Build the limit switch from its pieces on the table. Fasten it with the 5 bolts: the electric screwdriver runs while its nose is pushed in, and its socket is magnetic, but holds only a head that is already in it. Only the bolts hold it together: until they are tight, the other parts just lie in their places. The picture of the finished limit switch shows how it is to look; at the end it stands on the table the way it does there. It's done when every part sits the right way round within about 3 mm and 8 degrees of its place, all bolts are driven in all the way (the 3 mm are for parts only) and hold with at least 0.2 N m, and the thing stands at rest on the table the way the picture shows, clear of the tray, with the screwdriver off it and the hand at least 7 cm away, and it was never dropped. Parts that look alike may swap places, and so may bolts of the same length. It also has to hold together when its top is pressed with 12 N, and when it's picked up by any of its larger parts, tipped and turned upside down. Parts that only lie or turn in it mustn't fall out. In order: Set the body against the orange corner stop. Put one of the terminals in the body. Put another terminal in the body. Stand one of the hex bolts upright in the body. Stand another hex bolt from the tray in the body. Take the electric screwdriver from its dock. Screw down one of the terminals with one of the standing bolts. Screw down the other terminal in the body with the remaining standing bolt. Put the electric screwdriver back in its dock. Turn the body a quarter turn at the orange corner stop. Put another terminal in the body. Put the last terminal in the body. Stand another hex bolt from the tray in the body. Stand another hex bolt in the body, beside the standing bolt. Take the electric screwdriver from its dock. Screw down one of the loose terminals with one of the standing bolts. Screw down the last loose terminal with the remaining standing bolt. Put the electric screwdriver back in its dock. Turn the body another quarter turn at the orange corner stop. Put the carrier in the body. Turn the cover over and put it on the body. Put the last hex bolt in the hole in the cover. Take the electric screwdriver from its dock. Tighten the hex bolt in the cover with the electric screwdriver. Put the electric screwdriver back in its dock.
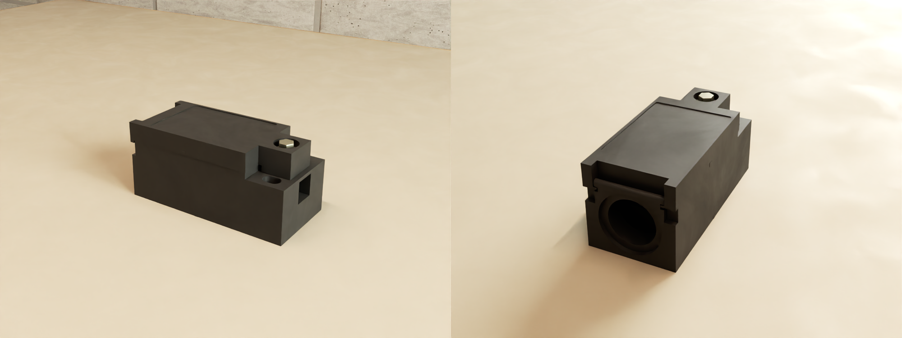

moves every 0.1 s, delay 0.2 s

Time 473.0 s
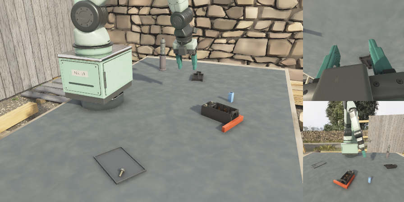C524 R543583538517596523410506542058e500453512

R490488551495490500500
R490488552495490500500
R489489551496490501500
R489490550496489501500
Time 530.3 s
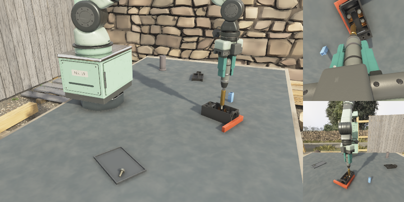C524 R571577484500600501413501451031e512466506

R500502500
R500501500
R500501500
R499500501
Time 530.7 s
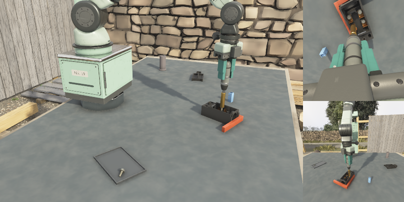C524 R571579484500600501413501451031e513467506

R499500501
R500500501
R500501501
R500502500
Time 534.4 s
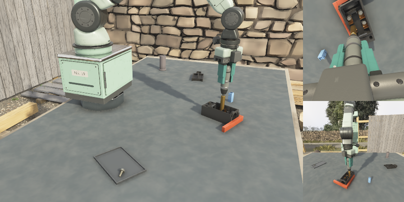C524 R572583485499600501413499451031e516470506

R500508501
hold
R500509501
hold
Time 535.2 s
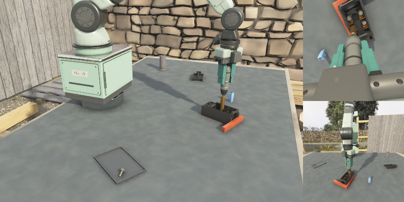C524 R572584485499600501413499451031e516471506

R500508501
R500509501
hold
hold
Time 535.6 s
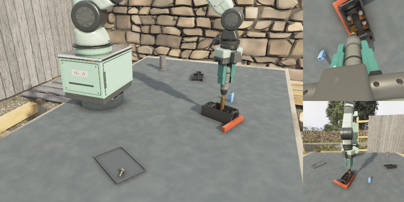C524 R572584485499600501413499451031e516471506

hold
hold
hold
R500508501
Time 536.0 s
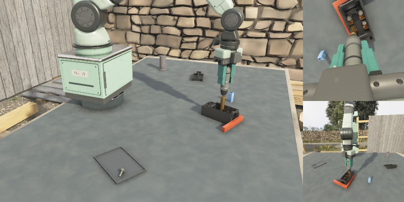C524 R572584485499600501413499451031e516471506

hold
hold
hold
R500509501
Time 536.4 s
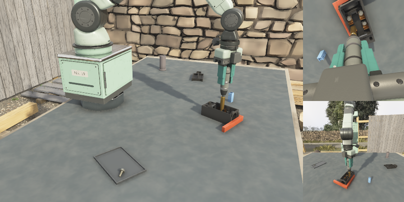C524 R572585485499600500413499450030e516471506

hold
hold
R500508501
hold
hold
R500509501
hold
hold
R500508501
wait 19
R501508502
R503508504501500498500
R504508505
hold
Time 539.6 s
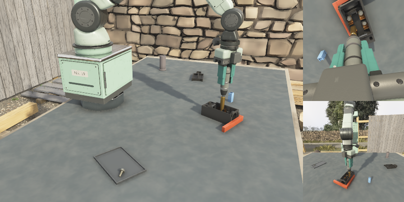C524 R572585485499600501413499451030e516471506

R502488502
R499458500
R498453499
R499473498
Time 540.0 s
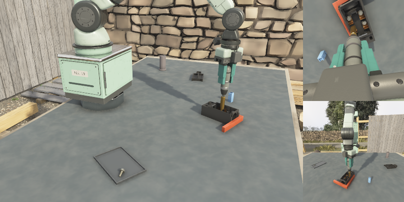C524 R572583485498600500413498451030e516470507

R499494498
hold
hold
hold
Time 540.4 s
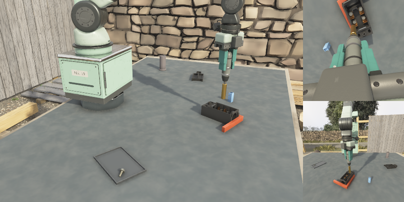C524 R572571485501600502413502451030e510463507

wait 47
R499499501
R498497506
R496495512
R493493523
R490490533
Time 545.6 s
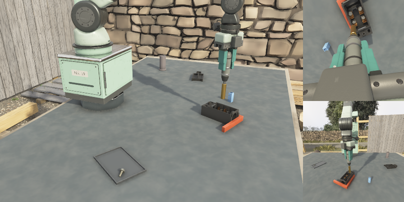C524 R571570486501600502413502451030e510463507

R487489541
R486488546
R485489549
R485491548
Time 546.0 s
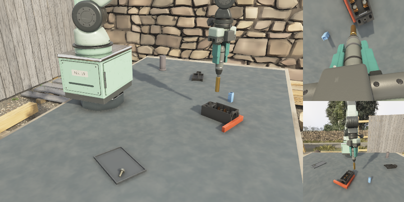C524 R568567496501600501413502451030e505457514

R484492550
R484493548
R485494548
R484494549
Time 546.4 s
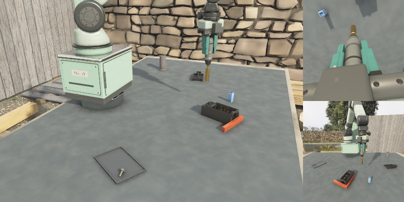C524 R561563520501600501413502451030e498452525

R485494549
R484495550
R484495549
R484494549
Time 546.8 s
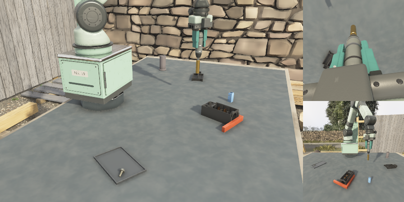C524 R554561541501600501413501451030e492449534

R485494548499500501500
R485495549
R485496549500500500500
R485496548
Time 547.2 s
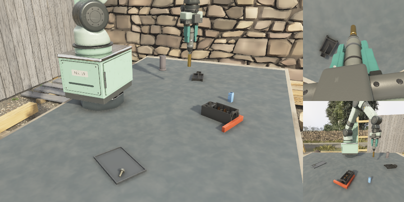C524 R547558562500600501413501451030e487448542

R484497548
R484497550
R484498549
R485498549
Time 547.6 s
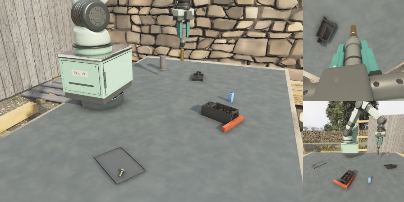C524 R541557583501600500413501451030e483450551

R484498549
R484499549
R484499549
R484499549
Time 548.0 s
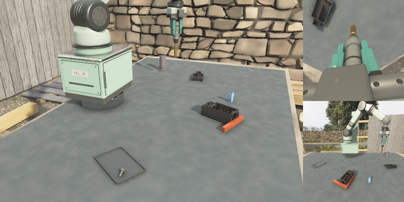C524 R534556604500600500413501451030e481454561

R484500549
R484502549
R485503548
R486505546
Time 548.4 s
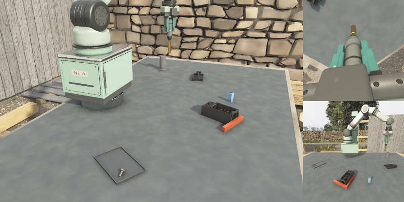C524 R527557626500600500413501451030e479460571

R489509537500500500500
R491512528
R495513514
R498512504
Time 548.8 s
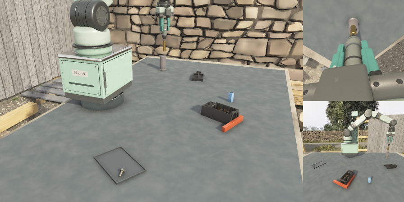C524 R522559645500600500413500451030e478471583

R501507500
hold
hold
hold
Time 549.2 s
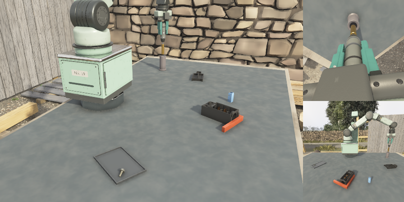C524 R520564649500600500413500451030e478475586

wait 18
R500500500
R500503500
R499509499500500501500
R499517499
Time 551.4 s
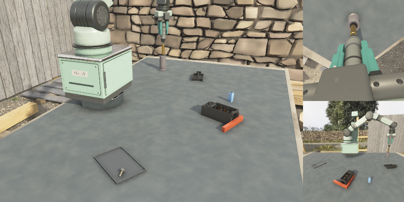C524 R521564649500600500413501451030e478475585

R500526500
R500530500
R499533499
R499530500
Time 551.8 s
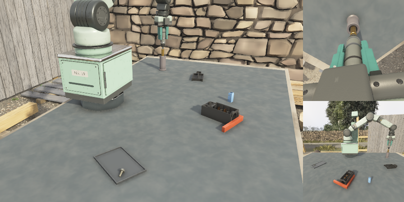C524 R520573648499600500413500451030e479478587

R500525500
R501518500
R501511500
R500506500
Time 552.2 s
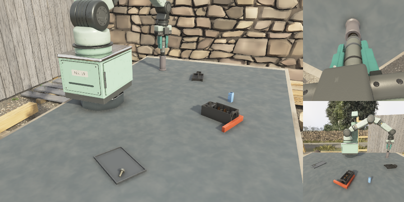C524 R520586648500600500413500451030e481485590

R500503499
hold
R500503499499500500528
hold
hold
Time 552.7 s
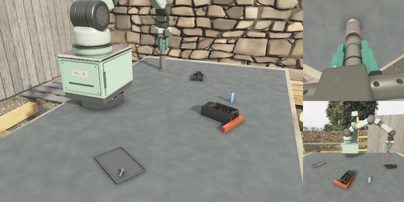C524 R520588649499600501413500451030e481486591

R500503499
hold
hold
hold
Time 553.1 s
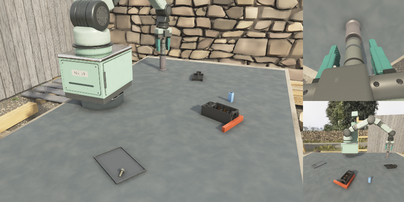C524 R520589648499600500413499451058e482487591

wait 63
R500497500
R500491500
R500484500
R500478500
R500475500
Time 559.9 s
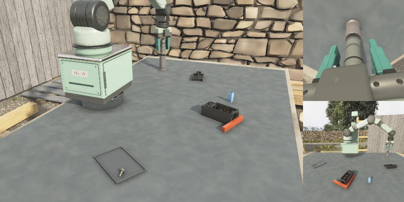C524 R520587648499600500413499451058e481486591

R500475499
R501475500
R500474500
R501476497
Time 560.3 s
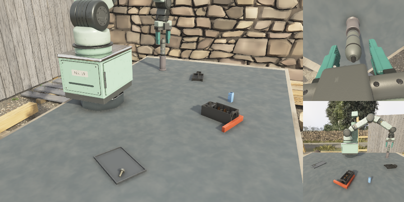C524 R520577648500600500413500451058e480480588

R503478492500499500500
R506485481
R510492468500499500500
R513498457500498500524
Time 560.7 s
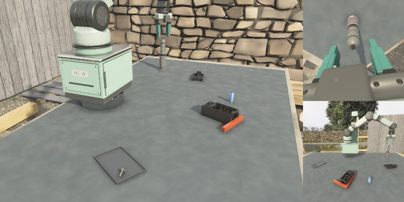C524 R521567646500600500413500451058e479475585

R515501451500498500500
R514503450500498500500
R514504449500498500500
R514505450500498500500
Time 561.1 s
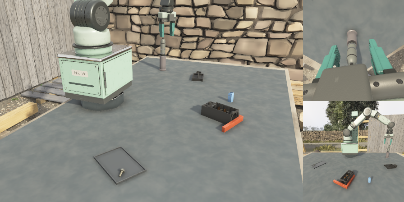C524 R525565632500600500414500449058e480465576

R515506450499498500500
R515507450499498500500
R514508452500498500500
R515508450500498500500
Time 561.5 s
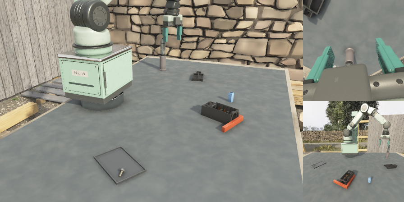C524 R532567607500600500416500446082e484458565

R514507452500498500500
R514507451499498500500
R514508450499498500500
R515509451500498500500
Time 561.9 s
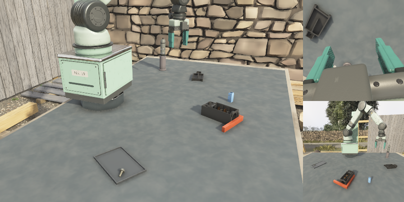C524 R538570587500600501418500443082e488455555

R515509449500498500500
R514510448500498500500
R514510450500498500500
R515510450499498500500
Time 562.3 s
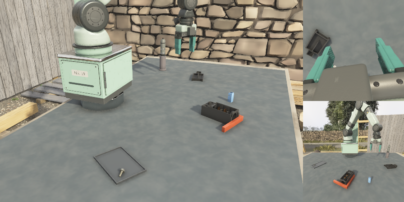C524 R544574565500600500419500441082e494454545

R516511450499498500500
R515511451500498500500
R514511450500498500500
R514511452
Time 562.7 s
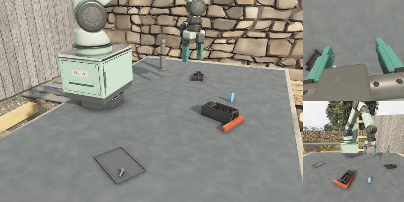C524 R550579543499600500421500438082e501456534

R515512452500498500500
R515512452
R514513452499498500500
R514514451499498499500
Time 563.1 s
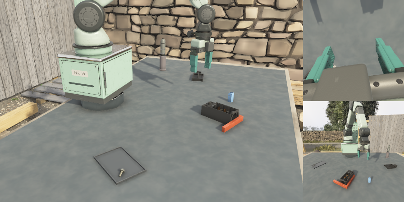C524 R556584522499600500423500436082e508460522

R514515451500498499500
R514515452500498500500
R514516453500498500500
R512518457
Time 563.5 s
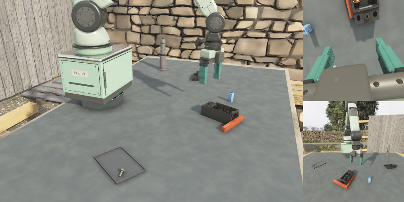C524 R562590501500600500425500434082e513467509

R509519468500499500500
R506518481
R503516492
R501511498
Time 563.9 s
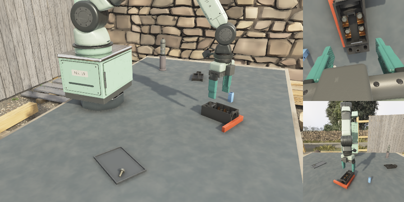C524 R567597483499600501427500432082e518476497

R500505500
hold
hold
hold
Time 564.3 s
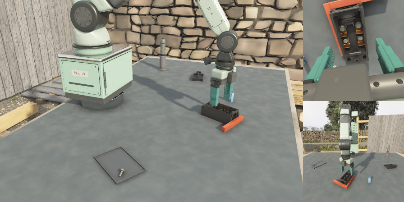C524 R568602481499600500427500432082e520480496

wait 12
R501503500
R501508500499500499500
R500512500
R499515501
